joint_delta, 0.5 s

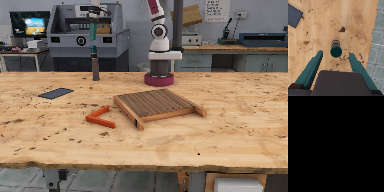R joints 100 11 104 -16 66 -29, -57 -386 248, 0 -15 -99, -100 0 0, 62. Camera 1349 -32 384, -94 -4 -33, -4 100 -1

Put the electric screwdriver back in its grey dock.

done
